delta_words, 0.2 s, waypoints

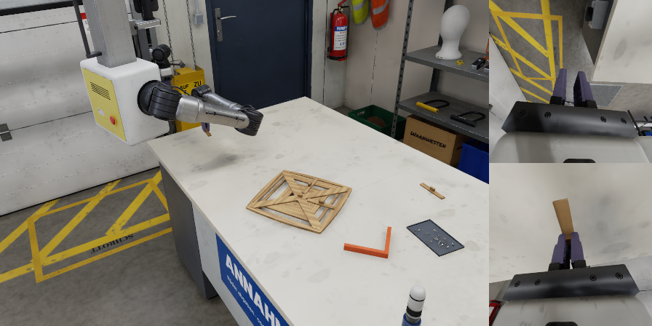R -238 825 1756, 0 100 0, -93 0 -36, 7. L -441 687 1982, 0 100 0, 38 0 -93, 16. Base. Camera 896, -3 51 86, 100 6 0

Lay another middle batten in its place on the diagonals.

R right 6 up 1 near 10 ccw 1 close 7 L right 0 B500500500
